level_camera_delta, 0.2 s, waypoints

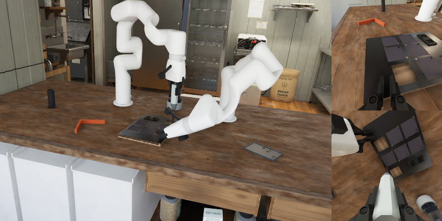R 66 384 1345, 1 100 -1, -66 1 75, 34. L 17 562 1193, -70 54 46, 55 0 84, 12. Camera 604, 2 35 94, 100 -5 0

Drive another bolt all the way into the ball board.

R501500500500500500466 L500504501500500500500
